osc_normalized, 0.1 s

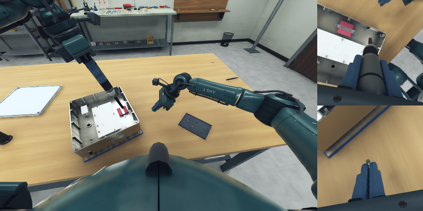R 491 21 70, 0 57 -82, 100 0 0, 2. L 424 191 306, 0 -24 -97, -76 -63 15, 29. Base. Head 0 48. Camera 108 0 520, 67 0 -74, 0 -100 0

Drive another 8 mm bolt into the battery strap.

[0.000, 0.000, 0.000, 0.000, 0.000, 0.000, 1.00, 0.073, -0.028, -0.064, -0.135, -0.001, -0.002, 0.72, 0.000, 0.000, 0.000, 0.000, 0.000]
